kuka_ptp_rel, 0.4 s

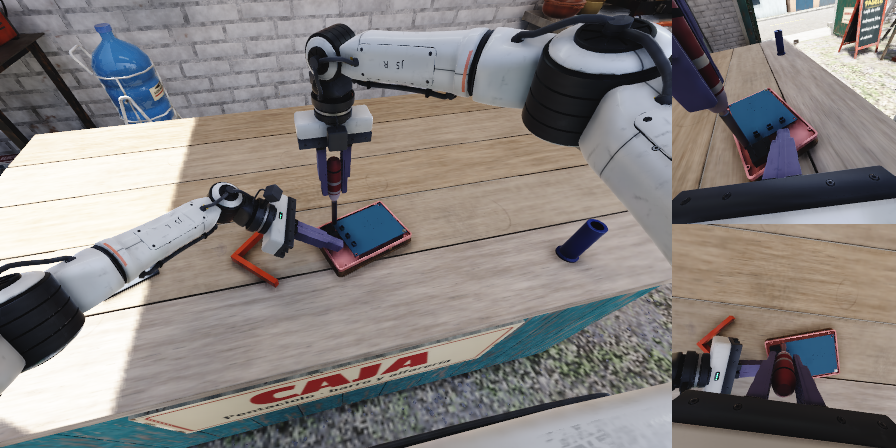R joints 97 12 -105 57 -77 82 43, 590 -100 156, 2 -1 -100, 0 -100 1, 30. L joints 61 11 -81 49 -55 56 -87, 524 -92 38, -12 -82 -57, -99 15 -1, 0. Torso joints 355. Base. Camera 144 -15 561, 64 -13 -76, -20 -98 0

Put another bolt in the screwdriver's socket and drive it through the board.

R: PTP_REL {A1 -0.24, A2 -0.28, A3 -0.02, A4 -0.62, A5 -0.03, A6 -0.08, A7 -0.31}
R: GRIP(0.5)
L: PTP_REL {A1 0.01, A2 -0.05, A3 0.00, A4 -0.08, A5 0.01, A6 0.03, A7 -0.02}
